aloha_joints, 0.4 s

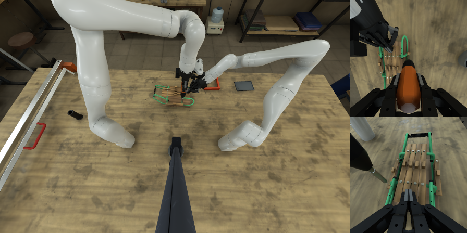R joints -36 69 -70 111 28 34 59, 422 -81 101, -17 70 -69, 99 12 -12, 1. L joints 26 30 -42 86 21 73 19, 343 -35 247, 0 3 -100, -100 0 0, 33. Camera -101 2 803, 41 1 -91, 3 -100 0
[0.462, 0.532, -0.732, 1.494, 0.372, 1.277, 0.333, 0.39, -0.626, 1.203, -1.223, 1.945, 0.487, 0.586, 1.034, 0.01]

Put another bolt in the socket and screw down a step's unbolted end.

[0.467, 0.538, -0.728, 1.501, 0.376, 1.264, 0.328, 0.27, -0.618, 1.207, -1.208, 1.943, 0.493, 0.584, 1.033, 0.07]
